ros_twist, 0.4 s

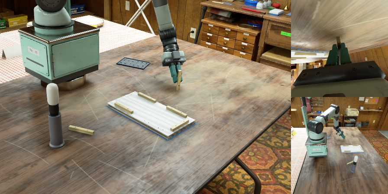R 387 312 44, 60 -37 -71, 52 85 0, 12. Camera 1155 -823 655, -57 68 -46, 75 66 5

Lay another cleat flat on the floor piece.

twist: {linear: {x: 0.000, y: 0.000, z: 0.001}, angular: {x: 0.00, y: 0.00, z: 0.00}}
gripper: {position: 0.000}
